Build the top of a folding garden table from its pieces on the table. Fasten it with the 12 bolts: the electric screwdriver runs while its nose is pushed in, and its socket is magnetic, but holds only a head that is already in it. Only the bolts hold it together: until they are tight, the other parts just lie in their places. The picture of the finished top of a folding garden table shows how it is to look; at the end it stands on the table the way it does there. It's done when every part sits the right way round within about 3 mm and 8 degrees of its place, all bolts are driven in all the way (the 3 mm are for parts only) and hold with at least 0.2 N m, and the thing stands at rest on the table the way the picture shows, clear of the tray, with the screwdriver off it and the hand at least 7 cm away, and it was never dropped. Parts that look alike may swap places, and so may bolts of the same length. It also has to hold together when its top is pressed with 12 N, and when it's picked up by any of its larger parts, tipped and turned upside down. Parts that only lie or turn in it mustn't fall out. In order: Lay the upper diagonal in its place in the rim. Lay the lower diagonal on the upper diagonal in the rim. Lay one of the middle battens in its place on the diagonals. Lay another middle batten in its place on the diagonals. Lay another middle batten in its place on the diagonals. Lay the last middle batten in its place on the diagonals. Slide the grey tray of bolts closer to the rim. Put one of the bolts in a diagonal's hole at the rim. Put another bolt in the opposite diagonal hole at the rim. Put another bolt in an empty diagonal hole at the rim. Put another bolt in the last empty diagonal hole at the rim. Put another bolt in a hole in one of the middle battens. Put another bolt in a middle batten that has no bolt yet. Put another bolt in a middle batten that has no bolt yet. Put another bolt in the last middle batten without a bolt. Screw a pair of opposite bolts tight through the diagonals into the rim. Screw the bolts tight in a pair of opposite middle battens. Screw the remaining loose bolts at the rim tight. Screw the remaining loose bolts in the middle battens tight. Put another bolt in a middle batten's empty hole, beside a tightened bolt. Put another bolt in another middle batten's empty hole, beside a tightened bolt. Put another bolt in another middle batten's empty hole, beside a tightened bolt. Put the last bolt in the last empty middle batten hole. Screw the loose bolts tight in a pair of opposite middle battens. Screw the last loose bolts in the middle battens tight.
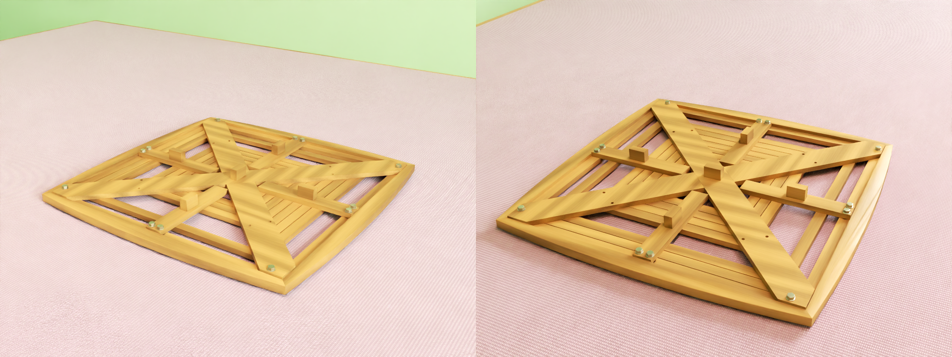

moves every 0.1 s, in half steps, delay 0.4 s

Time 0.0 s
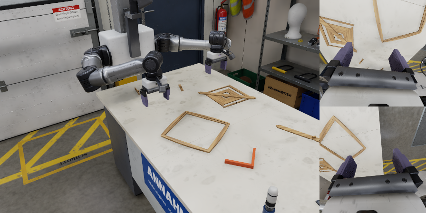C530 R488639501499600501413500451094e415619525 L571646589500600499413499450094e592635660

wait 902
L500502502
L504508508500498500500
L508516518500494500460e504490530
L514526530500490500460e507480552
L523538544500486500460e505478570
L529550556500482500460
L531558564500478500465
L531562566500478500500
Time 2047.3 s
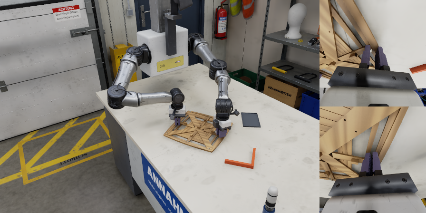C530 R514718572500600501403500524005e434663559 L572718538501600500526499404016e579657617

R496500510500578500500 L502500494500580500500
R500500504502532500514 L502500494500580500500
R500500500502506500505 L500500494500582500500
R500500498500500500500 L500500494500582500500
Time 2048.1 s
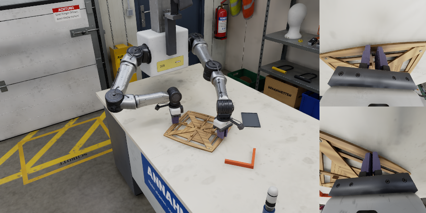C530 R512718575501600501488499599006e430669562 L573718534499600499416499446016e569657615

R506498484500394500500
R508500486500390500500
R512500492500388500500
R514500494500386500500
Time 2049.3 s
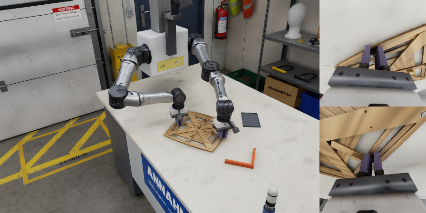C530 R516718572500600501403500477010e436662558 L573719534499600499404499473016e567657615

hold
R500500500500502500500
R496500500500534500500
R490500500500580500500e488504502
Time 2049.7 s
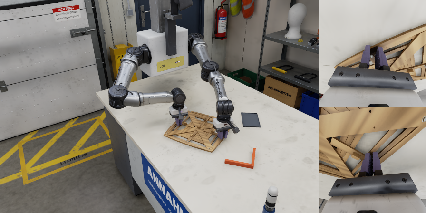C530 R516718572500600501403500474005e436662558 L573719534499600499404499473016e566657614

R484500502500606500500
R484500504500610500500
R486500508500612500500
R488500510500612500500
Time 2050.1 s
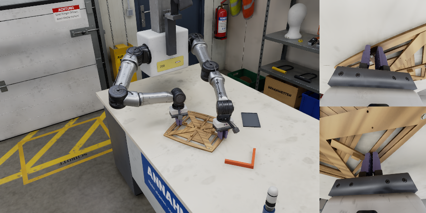C530 R516718572500600501401500484005e436662558 L573719534499600499404499473016e566657614

R492500512500612500500
R494500514500610500500
R496500510500578498500
R500500504500534498514
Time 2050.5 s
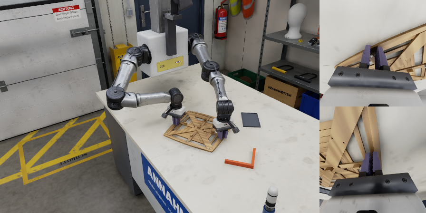C530 R513718573500600501422500562005e432665560 L573719534499600499404499473016e567657615

R500500500500508500505
hold
hold
hold
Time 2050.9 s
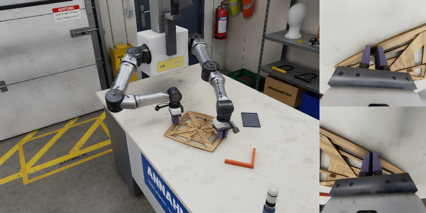C530 R512718575501600501484500599005e430669562 L573719534499600499404499473016e567657615

hold
R500500500500498500500
R502500496500466500500e502486496
R504498490500420500500 Le498498500
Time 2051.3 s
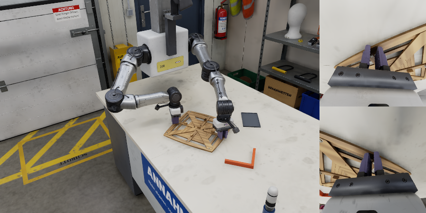C530 R512718575501600500488500599010e430669562 L573719534499600499404499473016e567657615

R506498486500394500500
R510500486500388500505
R514500492500388500500
R514500494500388500500
